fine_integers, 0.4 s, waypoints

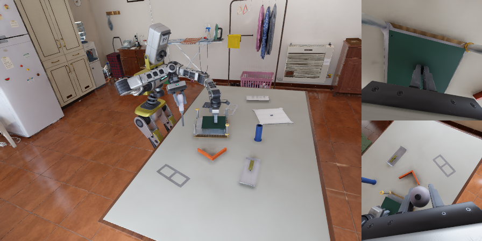R 434 -291 327, 46 -32 -82, -57 -82 0, 35. L 534 -16 71, 0 0 -100, 37 -93 0, 7. Base. Camera 1033 -1212 873, -48 71 -52, 86 51 -9
43359,-29051,32676,27100,-8499,8412,3453,53354,-1609,7054,-30808,-5936,-14,688,0,0,0

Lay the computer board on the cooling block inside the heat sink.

43324,-29025,32765,27098,-8498,8418,1451,53307,-1650,6861,-30801,-5914,-37,23,1,-1,-3
